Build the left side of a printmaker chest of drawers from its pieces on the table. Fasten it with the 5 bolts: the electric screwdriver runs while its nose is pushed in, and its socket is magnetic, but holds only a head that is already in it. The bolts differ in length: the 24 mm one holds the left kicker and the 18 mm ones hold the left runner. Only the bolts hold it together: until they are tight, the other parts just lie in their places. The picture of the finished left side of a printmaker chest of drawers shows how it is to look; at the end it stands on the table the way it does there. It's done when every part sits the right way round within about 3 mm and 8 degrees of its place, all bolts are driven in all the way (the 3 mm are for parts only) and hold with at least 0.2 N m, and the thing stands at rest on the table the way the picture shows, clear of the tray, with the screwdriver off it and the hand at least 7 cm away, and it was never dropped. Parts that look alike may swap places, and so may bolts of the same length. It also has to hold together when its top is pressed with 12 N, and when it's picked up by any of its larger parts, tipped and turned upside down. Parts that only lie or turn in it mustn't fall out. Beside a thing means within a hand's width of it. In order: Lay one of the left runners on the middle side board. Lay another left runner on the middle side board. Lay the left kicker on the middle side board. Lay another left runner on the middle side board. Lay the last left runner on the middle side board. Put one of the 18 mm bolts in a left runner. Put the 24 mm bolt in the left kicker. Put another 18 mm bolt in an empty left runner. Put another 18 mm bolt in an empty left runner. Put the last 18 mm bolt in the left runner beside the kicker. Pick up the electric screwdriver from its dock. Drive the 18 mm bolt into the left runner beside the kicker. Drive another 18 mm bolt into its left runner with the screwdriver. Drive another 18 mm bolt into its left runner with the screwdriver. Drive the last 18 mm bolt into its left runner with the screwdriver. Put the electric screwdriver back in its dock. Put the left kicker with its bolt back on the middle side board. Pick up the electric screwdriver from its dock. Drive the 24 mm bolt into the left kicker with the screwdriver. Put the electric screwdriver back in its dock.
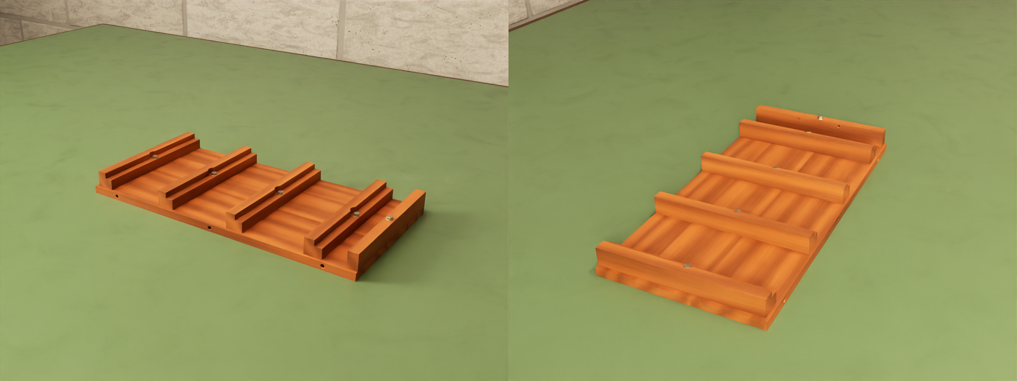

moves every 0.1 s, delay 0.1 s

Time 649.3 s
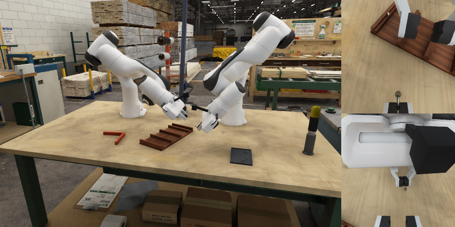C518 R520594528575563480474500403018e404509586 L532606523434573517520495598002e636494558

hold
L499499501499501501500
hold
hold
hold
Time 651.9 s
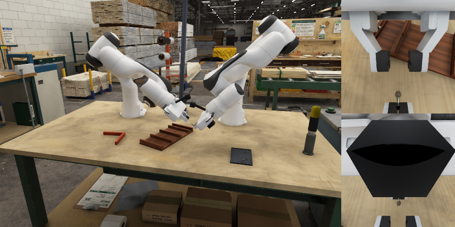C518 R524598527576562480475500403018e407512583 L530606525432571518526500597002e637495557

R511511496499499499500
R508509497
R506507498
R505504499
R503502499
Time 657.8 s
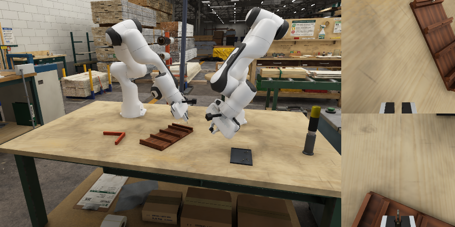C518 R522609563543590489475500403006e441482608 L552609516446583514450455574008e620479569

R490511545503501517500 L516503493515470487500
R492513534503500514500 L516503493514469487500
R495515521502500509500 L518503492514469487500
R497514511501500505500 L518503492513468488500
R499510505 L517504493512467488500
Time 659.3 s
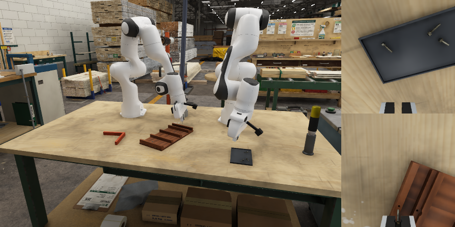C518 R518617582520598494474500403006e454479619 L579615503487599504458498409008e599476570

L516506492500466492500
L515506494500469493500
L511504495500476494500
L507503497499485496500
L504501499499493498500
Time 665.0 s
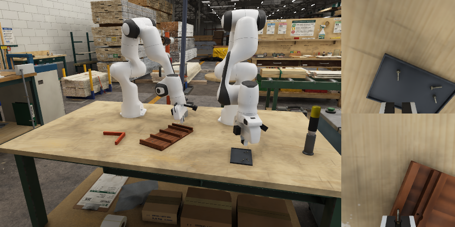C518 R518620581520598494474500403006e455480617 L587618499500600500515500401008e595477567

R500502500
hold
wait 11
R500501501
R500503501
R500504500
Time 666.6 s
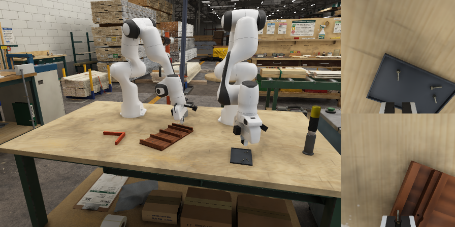C518 R518620581520598494474500403006e456481617 L587618499500600500515500401008e595477567

R501504499
R501504500
R500504500
R499504500
R500503500
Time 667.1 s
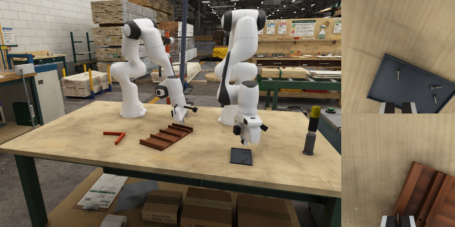C518 R518622581520598494474500403006e457482616 L587618499500600500515500401008e595477567

R500502501
R500501500500500501514
R500500500500500501508
hold
hold
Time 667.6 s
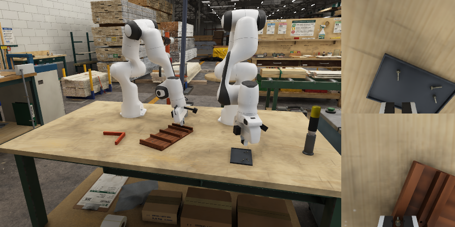C518 R518623581519598494474499403020e458483616 L587618499500600500515500401008e595477567

hold
hold
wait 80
R500499500 L500502500
R500496499 L501504500
R500491497500500499500 L501510500500501500500
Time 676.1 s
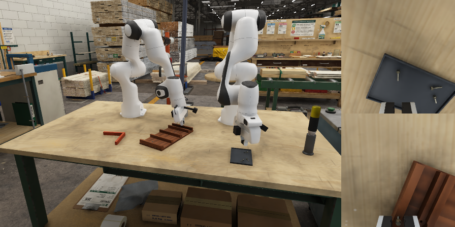C518 R518623581519598494474499403014e458483616 L587619499500600500515500401008e595477567

R501486494499500498500 L501515500500502500500
R502482485499500495504 L501519500
R503480473498500490500 L502517499
R502481461497500486500 L501514499
R503483455496500483500 L501511500e494507492
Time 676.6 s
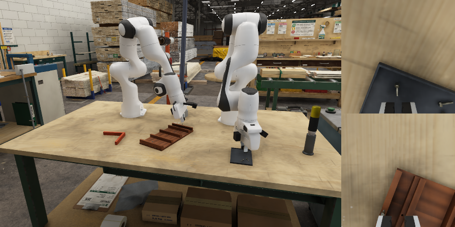C518 R519613571532594491474499403018e447481612 L588627499500600500513500401008e594483560

R503482449496500482500 L500507501
R503480445496500481500 L499505501
R503476444496500480500
R503475446496500479500 L500502501
R503475450495500480500
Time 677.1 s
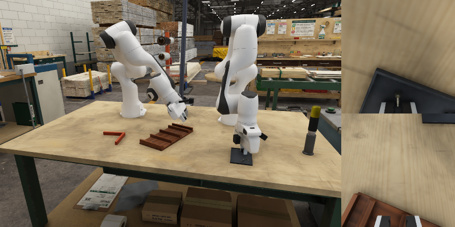C518 R520604546557581485475500403018e427490596 L587630499500600500513500401008e593484558

R503478454496500482500
R502483463497500486500
R500490475498501490500
R501494487
R500498495499500497500
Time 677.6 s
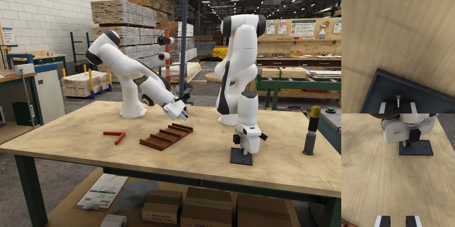C518 R521595527574564480474500403018e405509586 L588630500500600500513500401008e593484558

hold
hold
L500500500
hold
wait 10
L500500500500501500491
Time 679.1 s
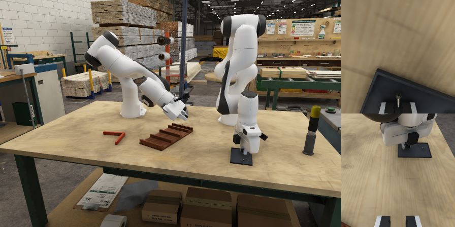C518 R521595527575563480475500403018e404510585 L588630500500600500513500401008e593484558

hold
hold
hold
hold
hold
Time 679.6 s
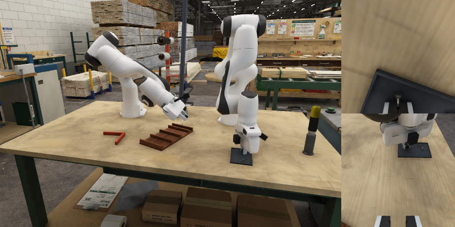C518 R521595527575563480475500403018e404510585 L588630500500600500513500401001e593484558

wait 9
L500499500
L500497500
L500493500
L500486499
L499480499
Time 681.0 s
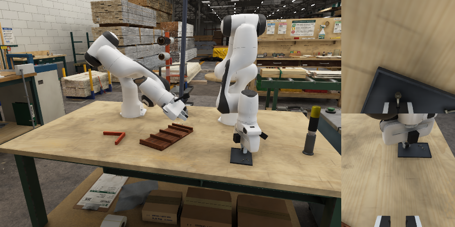C518 R521595527575563480475500403018e404510585 L588628500500600500513500401002e593483559

L498478501500503500500
L495480503501509502500
L490484504501517504500
L485489506501525506500
L481493508500531507500
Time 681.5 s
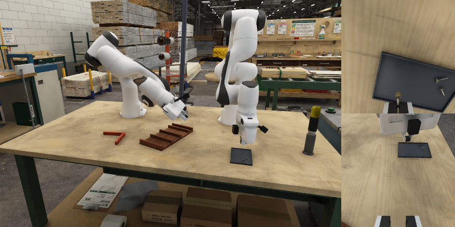C518 R521595527575563480475500403018e404510585 L583618501495600501489501401002e596477569

L480495509499535508500
L479494509498536509500
L479494509497535510500
L479494509496535510500
L479495509495536510500
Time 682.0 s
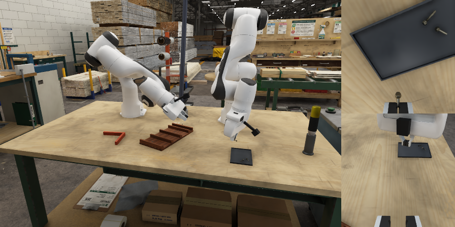C518 R521595527575563480475500403018e404510585 L573615506480598504431489429002e599475572

L479495508494536510500
L480495509493535510500
L480495509492534510500
L480494509491534511500
L479495510490534511500
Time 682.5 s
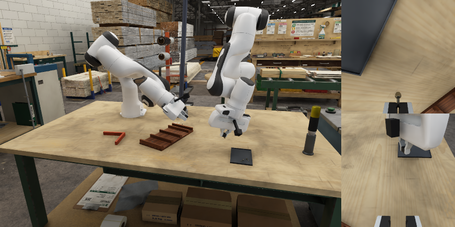C518 R521595527575563480475500403018e404510585 L562612511466594508406468488002e601474573

L479495510489534511500e508500501
L479496510488533511500
L479496510487532512500
L480496510486532513500
L481496509485532512500
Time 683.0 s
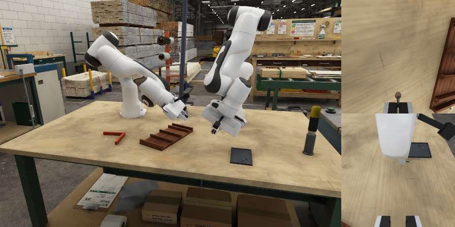C518 R521595527575563480475500403018e404510585 L550609517453588512427454551002e605474573

L480496509484531512500
L478497509483530513500
L478497508482530514500
L478497508482529514500
L479497508481528513500e532518482
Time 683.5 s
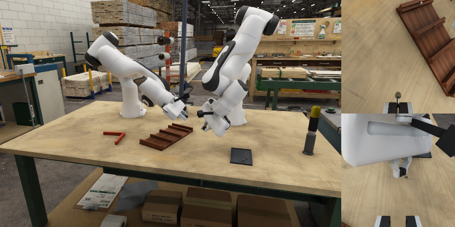C518 R521595527575563480475500403018e404510585 L540608521442580515474465590002e613477569

L480497508480527513500
L482497508481524513500
L486498506484520511500
L490498504490513507500
L495498502495507504500
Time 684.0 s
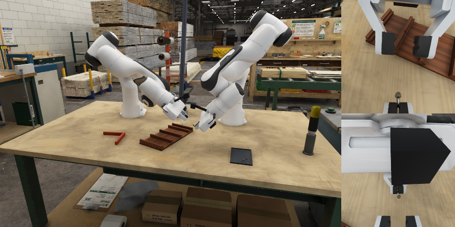C518 R521595527575563480475500403018e405510585 L531606525432571518523497597002e629489559

L498499501498502502500
hold
L499500500500500500500
hold
hold
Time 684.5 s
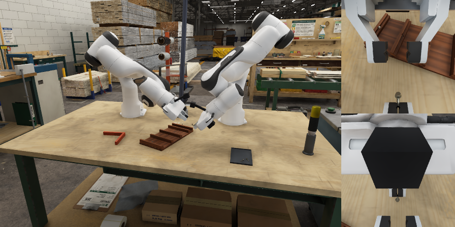C518 R521595527575563480475500403018e405510585 L530606525432571518525500597002e630489559

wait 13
R502502499
R504504499
R508508499501500501500
R511511499
R512511498501499501500
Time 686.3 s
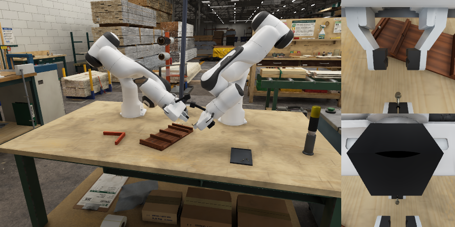C518 R522597527575563480475500403018e406511584 L530606525432571518525500597002e630489559

R510510497
R509508497500500501500
R507506499
R505503499
R503502498
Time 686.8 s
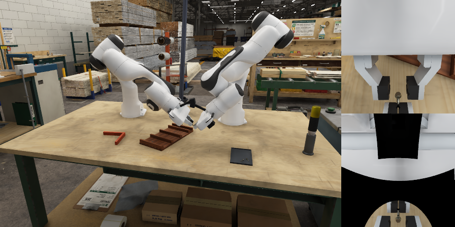C518 R528601526574564482475501403018e413514581 L530606525432571518525500597002e630489559

hold
hold
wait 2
R500500500500500500482
hold
hold
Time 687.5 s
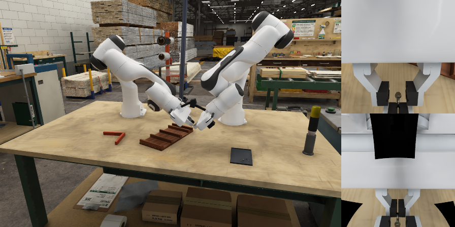C518 R529602525574565481475500403018e413514581 L530606525432571518525500597002e630489559

hold
hold
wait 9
L500500501500500500514
L500500501500500500510
hold
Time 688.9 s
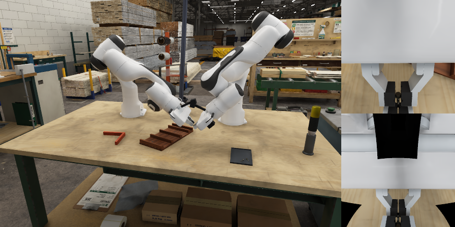C518 R529602525574565482475501403006e413514581 L530606525432571518525500597004e630489559

hold
hold
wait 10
L502500500
L504500499
L509501498
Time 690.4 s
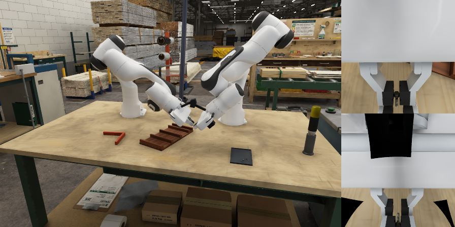C518 R529602525574565481475501403006e413514581 L531606525432571518525500597012e630489559

L514502496500500500503
R497501501500501501500 L519502494502498499500
R493503503501501503500 L521503493505494497500
R484506506503502508500 L520504490510488494496
R472509509506503513500 L517503489516482491500
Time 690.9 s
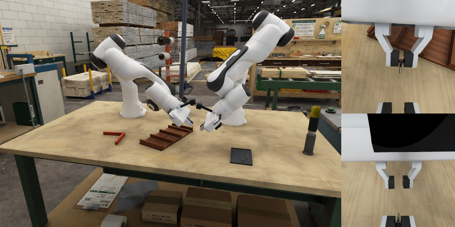C518 R525603527570569482473501404006e414510583 L540607522433572517516491598013e631486563

R462511512507505518500 L514502487519477489500
R455514515508507521500 L513502486520473487500
R452515517508507523500 L514502486521471487500
R449516517508508524500 L514501485520471487500
R454516517507508522500 L515501486519471487500
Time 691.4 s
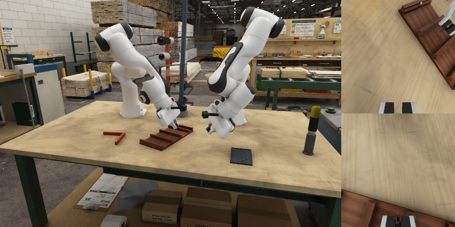C518 R505610534544589486463503407006e421493593 L547609515441579515469460586009e619480567

R460516516505507519500 L514501486518470487500
R471516512504505515500 L514502487517469487500
R483516507502503509500 L514503488516469487500
R492514503501501505500 L514504487515469488500
R497510502 L514505487515468488500
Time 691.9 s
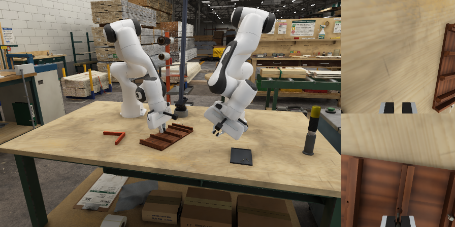C518 R489618540519598490453500412006e433485602 L554610508453587513421452538009e608476569

R501504500 L514504487514467489500
L514503486513467489500
L514503485512466489500
L513503486511466489500
L512503486510466489500
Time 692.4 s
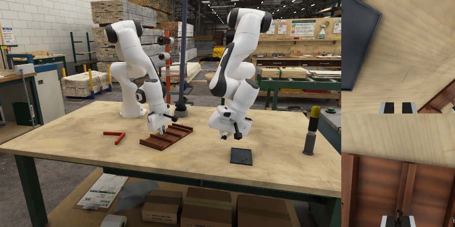C518 R489620540518598490453499412006e434486601 L563612500466594509411471466009e602477567

L512503486509465490500
L512504486508465490500
L512504486507465490500
L512505487506464490500
L512505487505464491500
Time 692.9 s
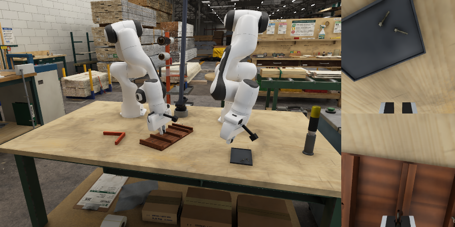C518 R489620540518598490453499412006e434486601 L568614493478597506443492418009e598478565

L513505487504464491500
L513504486504464491500
L513503486502464492500
L514504486501463492500
L513505487500465492500
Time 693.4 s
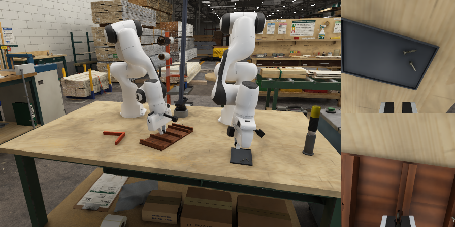C518 R489620540518598490453499412006e434486601 L576616485492600502514503401009e591481562

L511506488500469493500e482507495
L508504490499477495500e481506497
L505503494499486497500
L503501497499493498500
hold
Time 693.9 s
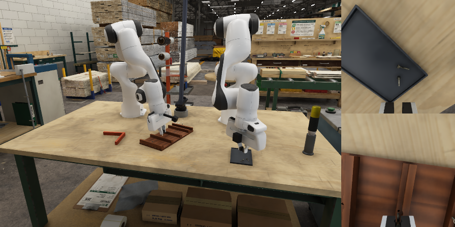C518 R489620540518598490453499412006e434486601 L580618480499600500549500413009e585484560

hold
hold
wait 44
R500501500
R500502500
R499503500
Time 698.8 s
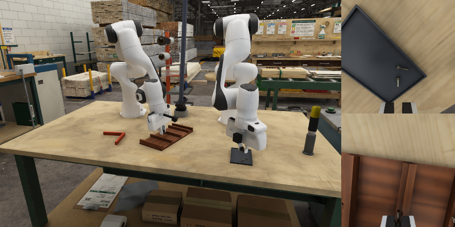C518 R489620540518598490453499412006e434486601 L580618480500600500550500413009e584484560

R499504500
R499504500
R500503500
R500502499
hold
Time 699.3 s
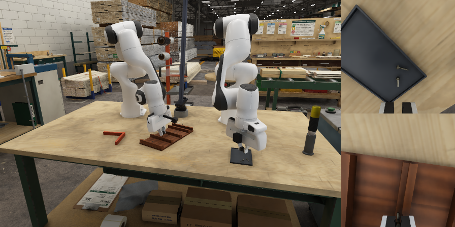C518 R489622540518598490453499412006e435487600 L580618480500600500550500413009e584484560

R499501500
R499502500
hold
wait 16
R499501501
R499502501
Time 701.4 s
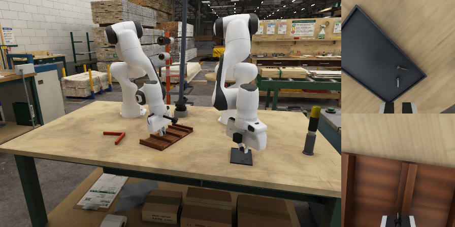C518 R489622540518598490453499412006e435487600 L580618480500600500550500413009e584484560

hold
hold
hold
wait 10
R500501500
hold
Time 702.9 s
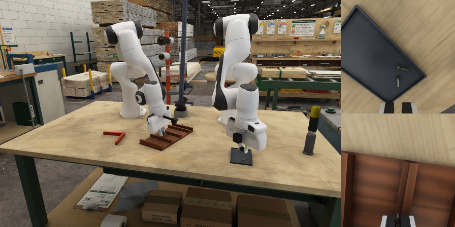C518 R488623540518598490453499412006e435488599 L580618480500600500550500413009e584484560

R500502500
R501502500499500500514
R501502500500500500508
hold
hold
